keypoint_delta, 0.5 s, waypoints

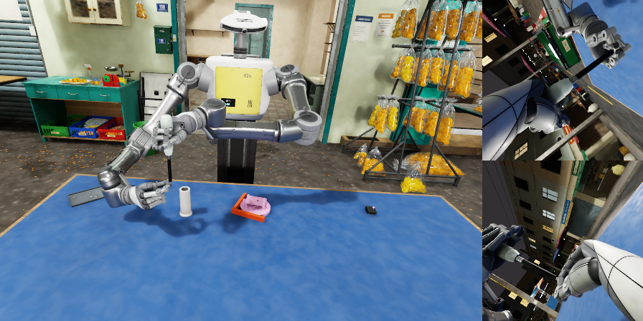R -205 445 730, 93 -30 22, 21 -7 -97, 0, tips 19 44 122, 20 55 123, 7 49 68, -11 46 61. L -203 285 668, -10 10 -99, 98 -13 -12, 0, tips 19 -51 133, 17 -64 134, 7 -41 79, -10 -37 73. Base. Camera 628, 2 43 90, 100 -5 0

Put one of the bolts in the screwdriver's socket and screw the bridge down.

R502498496497500508499500509t498510495i501495498m500500500r500500500 L500499500504500500495501501t500497499i500502500m500498496r500496493 B500500500
